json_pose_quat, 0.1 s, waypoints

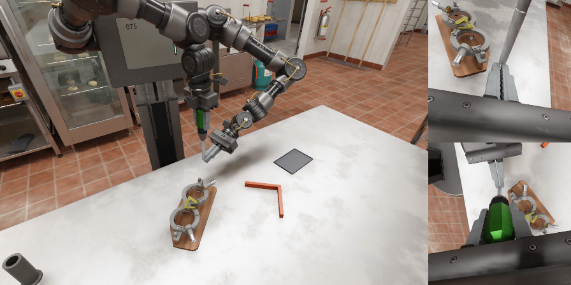R 399 81 244, 0 0 -100, 91 41 0, 33. L 396 91 86, 31 -86 -41, -94 -34 0, 2. Base. Camera 1018 -119 642, -75 29 -59, 38 93 -2
{"right": {"position": [0.399, 0.081, 0.244], "rotation": [0.002, -0.545, -0.838, 0.000], "gripper": 0.033}, "left": {"position": [0.396, 0.091, 0.086], "rotation": [0.312, 0.687, -0.481, 0.447], "gripper": 0.002}, "base": [0.000, 0.000, 0.000]}

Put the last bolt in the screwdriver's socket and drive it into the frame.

{"right": {"position": [0.399, 0.082, 0.246], "rotation": [0.002, -0.641, -0.768, -0.004], "gripper": 0.001}, "left": {"position": [0.396, 0.092, 0.086], "rotation": [0.313, 0.686, -0.481, 0.447], "gripper": 0.000}}
